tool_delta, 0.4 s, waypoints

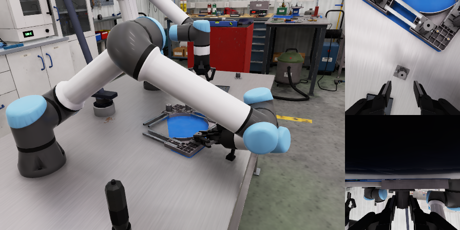R 87 474 805, -73 28 62, -65 -1 -76, 27. L 128 423 1226, 1 100 -1, -99 1 14, 46. Camera 1283, -2 43 90, 100 4 0

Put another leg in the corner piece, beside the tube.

R507499502500499499487 L500500500499500499500
